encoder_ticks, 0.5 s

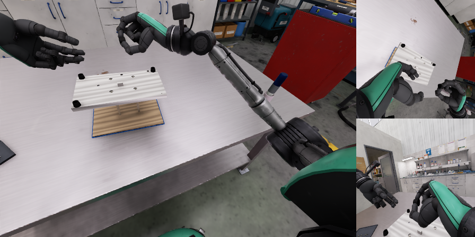R joints 47 41 -24 109 73 -38 33, 594 -75 314, 22 84 -49, 87 6 49, 5, tips 18 33 106, 18 61 107, 6 45 63, -10 42 57, -22 41 52. L joints 70 22 -26 84 78 -94 98, 586 30 314, -22 -94 -26, -59 -8 81, 42, tips 15 -18 124, 24 -76 126, 7 -76 125, -10 -40 66, -21 -39 59. Torso joints 205. Base. Head -24 39. Camera 152 -35 491, 59 -32 -74, -40 -91 7
2578,2512,1778,3288,2879,1616,2424,5,18,33,106,18,61,107,6,45,63,-10,42,57,-22,41,52,2846,2297,1748,3000,2935,982,3164,42,15,-18,124,24,-76,126,7,-76,125,-10,-40,66,-21,-39,59,205,0,0,2048,1772,2492

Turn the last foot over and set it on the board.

2575,2465,1755,3278,2797,1659,2480,0,18,36,105,19,57,106,6,45,64,-10,43,57,-21,41,52,2761,2246,1768,3069,2877,1124,3352,43,15,-18,124,24,-76,126,7,-76,125,-10,-40,66,-21,-39,59,206,0,0,2048,1772,2492
